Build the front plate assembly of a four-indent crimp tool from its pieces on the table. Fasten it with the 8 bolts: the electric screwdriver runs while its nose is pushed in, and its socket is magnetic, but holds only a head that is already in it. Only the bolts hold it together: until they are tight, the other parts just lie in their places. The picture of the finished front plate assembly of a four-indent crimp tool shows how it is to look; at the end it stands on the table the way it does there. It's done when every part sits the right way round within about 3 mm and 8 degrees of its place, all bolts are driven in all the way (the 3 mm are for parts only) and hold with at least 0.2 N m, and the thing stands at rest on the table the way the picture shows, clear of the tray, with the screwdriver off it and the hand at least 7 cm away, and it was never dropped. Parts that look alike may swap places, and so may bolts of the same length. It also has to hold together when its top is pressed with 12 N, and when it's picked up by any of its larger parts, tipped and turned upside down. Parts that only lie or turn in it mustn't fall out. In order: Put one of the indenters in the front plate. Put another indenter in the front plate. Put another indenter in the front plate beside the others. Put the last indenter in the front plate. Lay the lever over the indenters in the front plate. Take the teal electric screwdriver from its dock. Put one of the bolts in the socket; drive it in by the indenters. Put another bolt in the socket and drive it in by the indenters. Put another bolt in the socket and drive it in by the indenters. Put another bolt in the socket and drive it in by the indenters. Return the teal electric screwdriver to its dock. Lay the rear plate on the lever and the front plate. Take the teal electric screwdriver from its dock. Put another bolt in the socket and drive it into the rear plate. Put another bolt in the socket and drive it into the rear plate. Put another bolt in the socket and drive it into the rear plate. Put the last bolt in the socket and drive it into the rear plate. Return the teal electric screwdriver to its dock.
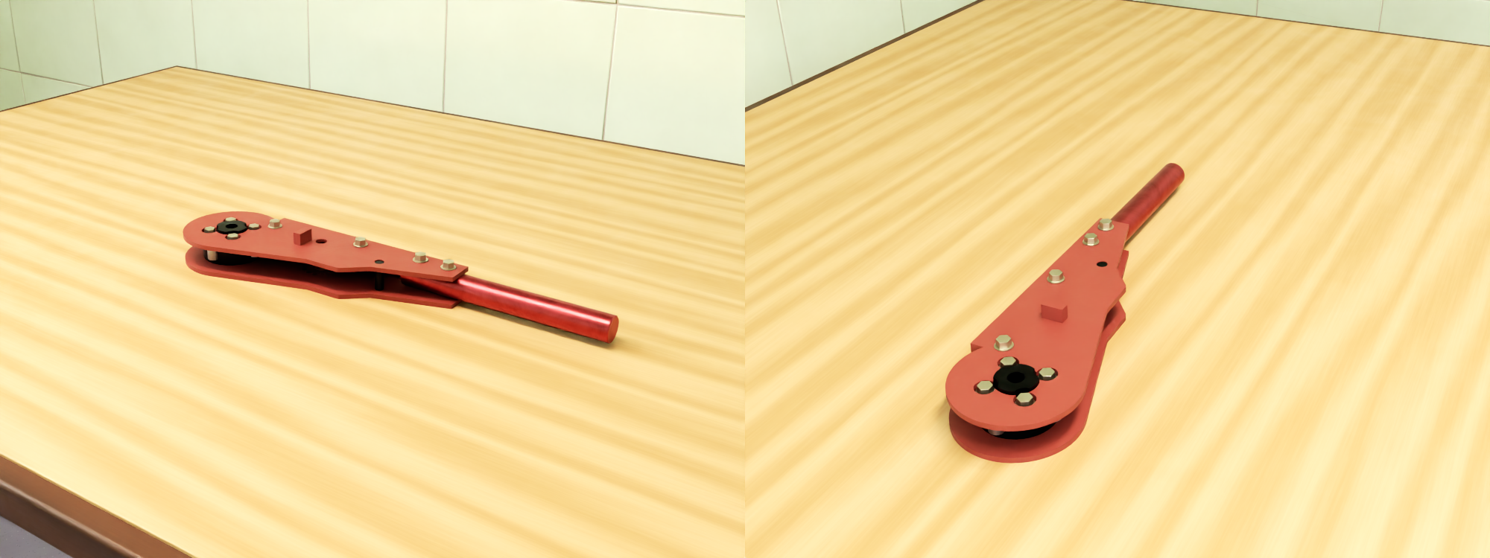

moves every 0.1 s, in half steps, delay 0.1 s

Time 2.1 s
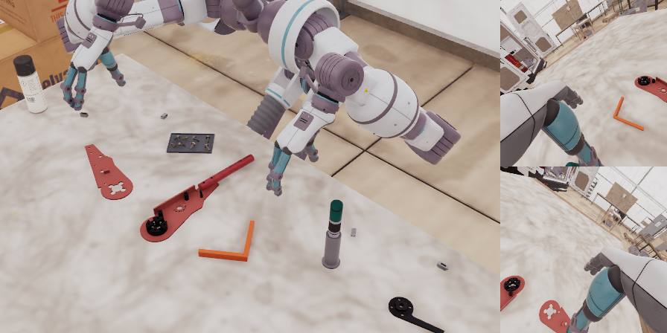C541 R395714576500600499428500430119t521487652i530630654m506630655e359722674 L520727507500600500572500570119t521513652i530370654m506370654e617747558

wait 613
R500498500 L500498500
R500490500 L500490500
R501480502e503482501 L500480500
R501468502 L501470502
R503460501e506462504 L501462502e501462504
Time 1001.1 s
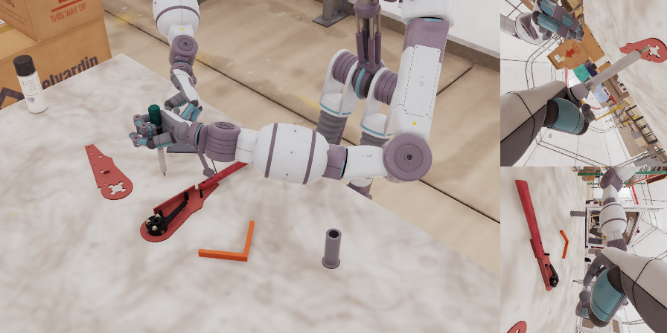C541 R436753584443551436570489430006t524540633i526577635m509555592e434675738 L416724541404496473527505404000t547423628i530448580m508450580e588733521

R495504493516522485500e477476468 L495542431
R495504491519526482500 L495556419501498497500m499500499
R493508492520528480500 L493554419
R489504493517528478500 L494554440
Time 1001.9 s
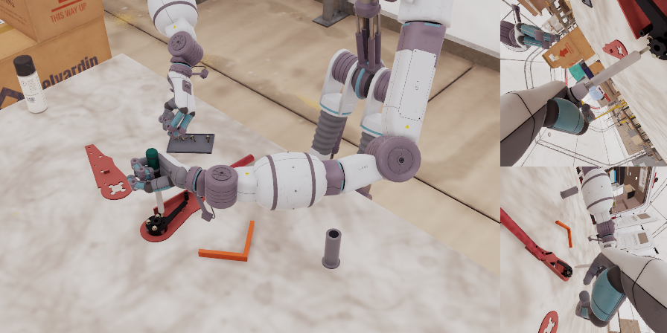C541 R433756583444577469539492408006t524540633i526577635m509555592e426668723 L415743521404496472528505404000t547423628i530448580m507450580e584742533

R489506493509530473500
R488506492507530474500 L500500500501500497500m501500499
R486504492505528473500
R487506494503528473500e491494482
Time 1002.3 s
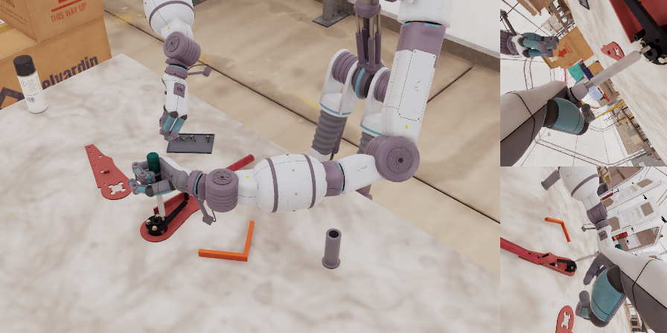C541 R431757582455588485518492402006t524540633i526577635m509555592e424668718 L415745520404497472528505404000t547423628i530448580m508450580e584743533

R488506496501528474500
R488506496501528474500
R488504496501528474500
R488506496501528474500
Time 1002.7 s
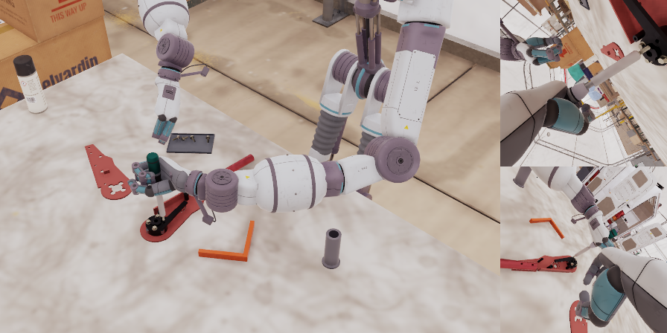C541 R430759581469595492499492400006t524540633i526577635m509555592e423668716 L415745521404497472528505404000t547423628i530448580m508450580e584743533

R488508496500528472500
R485506495500528472500
R486508497501526474500 Lm499500499
R488520496502522478500
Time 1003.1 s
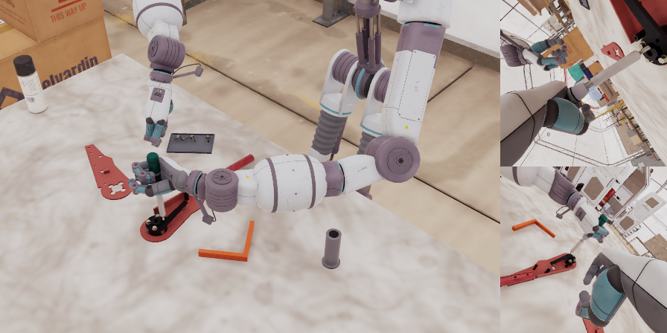C541 R427760581489599498475495403006t524540633i526577635m509555592e423669714 L415745521404497472528505404000t547423628i530448580m508450580e584743533

R490534497502518482500e496508484
R493540498500512489500
R497534499
R500520500 Li502493494
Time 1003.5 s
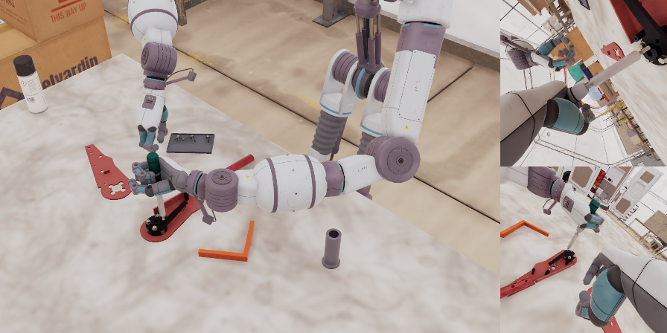C541 R426766580500600500465500406006t524540633i526577635m509555592e422670712 L415745521404497472528505404000t547423628i530448580m507450580e584743533

hold
R500500500
Li501493494m501499500
hold
